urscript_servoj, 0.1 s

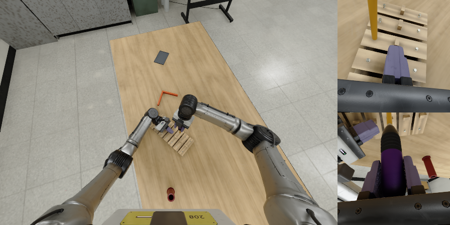R joints 44 27 -68 105 71 -97 105, 387 -63 971, -31 14 -94, -56 -83 6, 31. L joints 21 2 -29 57 74 -94 71, 391 -14 823, -53 -73 -43, -81 59 0, 0. Torso joints 492. Base. Head 0 69. Camera 216 0 1615, 37 0 -93, 0 -100 0
servoj([0.7744, 0.4667, -1.1811, 1.8297, 1.2398, -1.6884, 1.8250]) # right
rq_move(170) # right
servoj([0.3643, 0.0293, -0.5071, 1.0022, 1.2885, -1.6476, 1.2440]) # left
rq_move(255) # left
set_torso([0.492])
set_base([0.000, 0.000, 0.0000])
set_head([0.0000, 1.1958])

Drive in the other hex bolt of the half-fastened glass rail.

servoj([0.7615, 0.4903, -1.1730, 1.8488, 1.2363, -1.6699, 1.8106]) # right
rq_move(254) # right
servoj([0.3641, 0.0293, -0.5073, 1.0032, 1.2885, -1.6485, 1.2453]) # left
set_base([0.000, 0.000, -0.0002])
